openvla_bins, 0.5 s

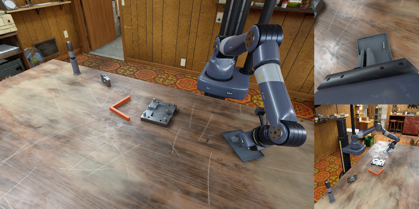R 317 138 721, -22 25 94, 94 -18 27, 6. Base. Camera 1318, 2 -80 -60

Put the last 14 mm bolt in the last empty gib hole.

112 105 122 115 126 117 0 128 128 128
